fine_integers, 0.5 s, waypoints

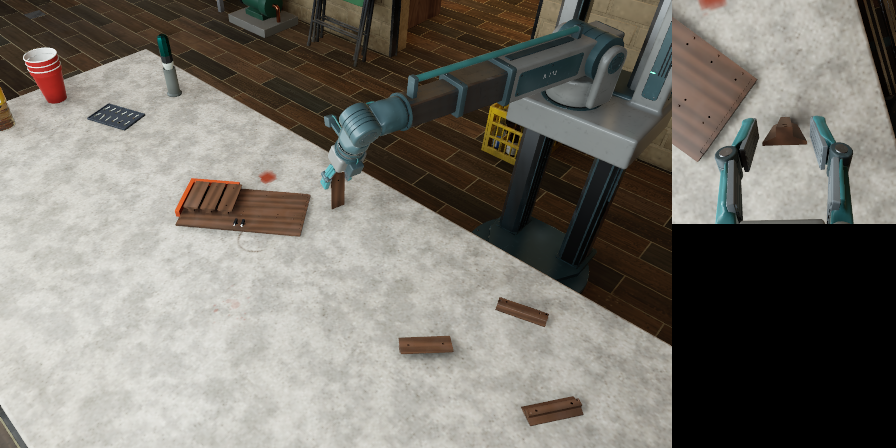R 696 -270 88, -11 -41 -91, -97 26 0, 52. Base. Camera 1471 478 936, -53 -51 -68, -69 72 0
69577,-26991,8815,16828,-21999,3744,5184,0,0,0

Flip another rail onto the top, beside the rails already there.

69804,-25867,7884,13195,-17266,7834,5185,1,-11,-7
